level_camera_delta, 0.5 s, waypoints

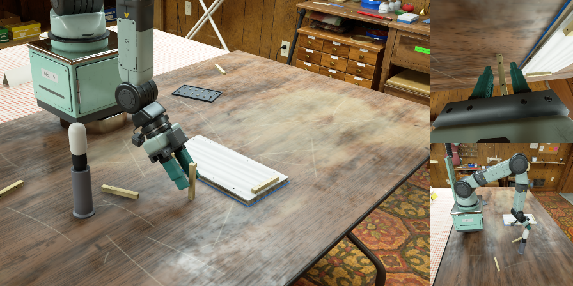R -33 607 990, 54 79 -28, 47 -1 88, 36. Camera 655, 2 46 89, 100 -5 0

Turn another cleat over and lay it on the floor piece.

R509493494532499561500
